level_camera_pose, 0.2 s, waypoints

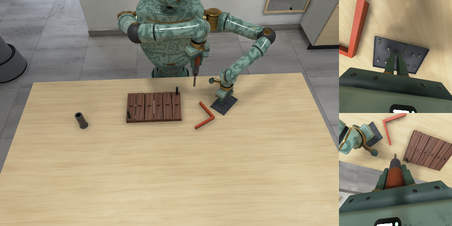R 121 892 925, 0 100 0, -85 0 -52, 34. L 290 1161 902, 0 100 0, 65 0 76, 8. Base. Camera 1190, -1 82 58, 100 1 0
R530723481500600500415500448034 L572790475500600500565500576008 B500500500

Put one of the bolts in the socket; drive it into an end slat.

R530723481500600500415500448000 L572792476500600500565500576009
